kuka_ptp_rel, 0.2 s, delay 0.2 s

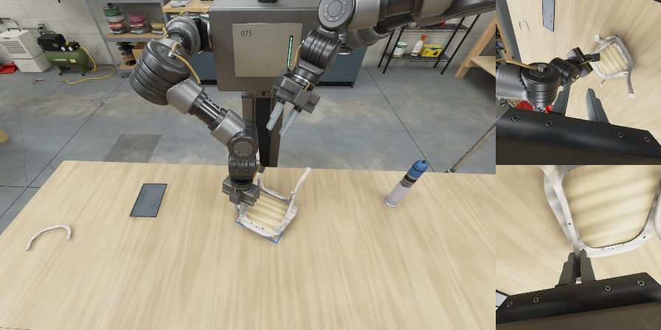R joints 99 -1 -131 95 -52 -1 -149, 512 -73 56, 11 -6 -99, 46 89 0, 9. L joints 120 21 -97 139 -59 -13 -139, 427 32 334, 40 -44 -80, -7 86 -51, 31. Torso joints 728. Base. Camera 910 -15 713, -67 -5 -74, -5 100 -2

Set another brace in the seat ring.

R: PTP_REL {A1 0.00, A2 0.13, A3 0.04, A4 0.06, A5 0.05, A6 0.13, A7 -0.07}
R: GRIP(23.2)
L: PTP_REL {A1 -0.02, A2 -0.04, A3 0.00, A4 -0.09, A5 0.00, A6 0.03, A7 -0.05}
